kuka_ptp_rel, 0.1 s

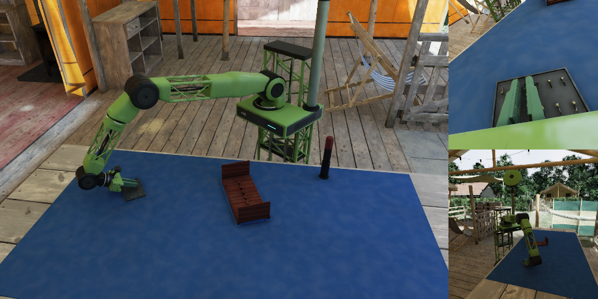R joints 12 75 68 2 97 1, 826 -159 20, -83 22 -50, 26 97 0, 12. Torso joints 727. Base. Camera 1362 1134 1097, -54 -63 -56, -75 67 -3

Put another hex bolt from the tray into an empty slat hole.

PTP_REL {A1 0.02, A2 0.17, A3 -0.03, A4 -0.01, A5 -0.13, A6 -0.01}
